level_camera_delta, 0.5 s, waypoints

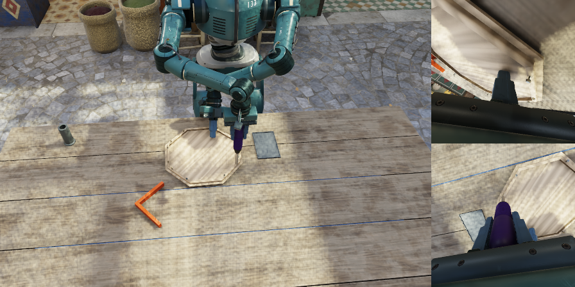R 86 880 826, 0 100 -1, -100 0 -8, 34. L -9 1037 978, -4 75 -65, 90 31 31, 0. Base. Camera 1064, 0 75 67, 100 0 0

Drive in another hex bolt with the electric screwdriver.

R499496499500500501466 L501508500502500500500
